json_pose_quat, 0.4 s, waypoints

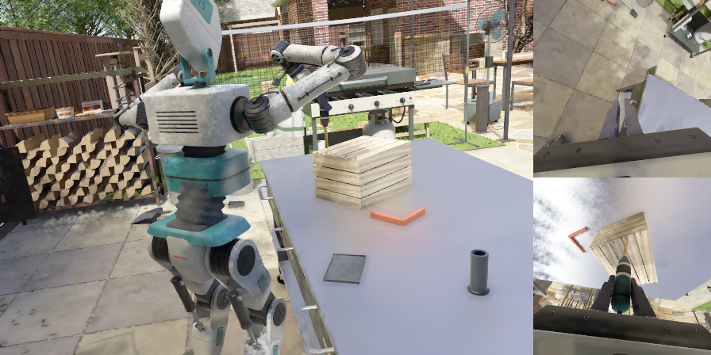R 423 -278 1128, 39 -42 -82, 74 68 1, 34. L 489 372 1067, 48 10 -87, 83 -35 43, 12. Base. Camera -1069 -991 1380, 79 54 -29, 53 -84 -11
{"right": {"position": [0.423, -0.278, 1.128], "rotation": [0.275, 0.385, 0.873, -0.118], "gripper": 0.034}, "left": {"position": [0.489, 0.372, 1.067], "rotation": [0.104, 0.788, 0.560, 0.233], "gripper": 0.012}, "base": [0.000, 0.000, 0.000]}

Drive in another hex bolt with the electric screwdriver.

{"right": {"position": [0.420, -0.275, 1.118], "rotation": [0.278, 0.387, 0.871, -0.121], "gripper": 0.000}, "left": {"position": [0.489, 0.373, 1.067]}}
